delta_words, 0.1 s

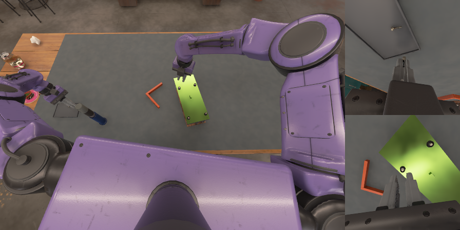R 49 560 431, -3 100 7, 94 5 -35, 17. L -592 683 325, 36 91 -23, 58 -3 81, 2. Base. Camera 728, 0 93 36, 100 0 0

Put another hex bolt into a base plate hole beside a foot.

R right 15 up 34 near 30 tipaway 10 ccw 18 tipleft 2 close 2 L right 35 up 36 away 1 tipaway 6 cw 19 tipright 4 close 1 B500500500
